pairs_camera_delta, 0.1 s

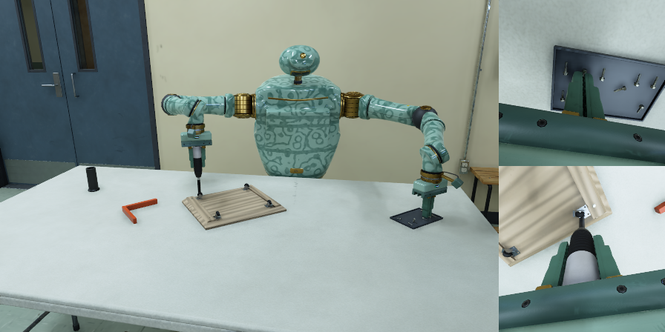R -194 -7 1439, 2 96 26, -98 7 -18, 31. L 603 162 1302, 2 95 30, -90 15 -41, 2. Base. Camera 578, -2 -95 -30

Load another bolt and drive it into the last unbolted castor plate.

R: position x=+0 y=+4 z=+2 rotation rx=+0.4 ry=+0.4 rz=+0.0 grip=-31 | L: position x=+0 y=+0 z=+0 rotation rx=+0.0 ry=+0.0 rz=-0.1 grip=-2
